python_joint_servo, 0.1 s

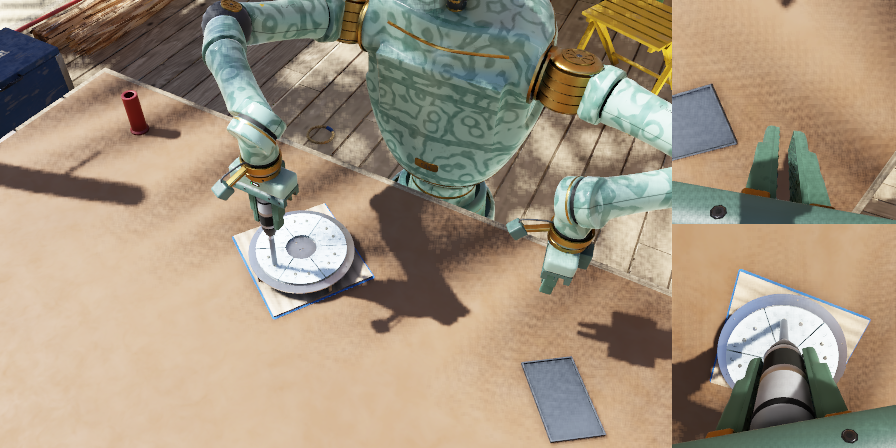R joints 123 24 -105 79 140 -103 84, 597 -133 181, 0 1 -100, 1 -100 -1, 33. L joints 110 76 -93 123 -124 111 -71, 433 350 122, 0 1 -100, -99 -15 0, 10. Torso joints 201. Base. Camera 1157 340 976, -57 -34 -75, -51 86 0
right.servo_j([2.144, 0.424, -1.841, 1.382, 2.444, -1.803, 1.458])
right.gripper.move(0.033)
left.servo_j([1.912, 1.333, -1.616, 2.148, -2.173, 1.941, -1.239])
left.gripper.move(0.010)
torso.move(0.201)
base.move(0.000, 0.000, 0.000)

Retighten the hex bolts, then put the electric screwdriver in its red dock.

right.servo_j([2.132, 0.427, -1.840, 1.387, 2.429, -1.791, 1.455])
right.gripper.move(0.023)
left.servo_j([1.911, 1.333, -1.616, 2.147, -2.172, 1.940, -1.239])
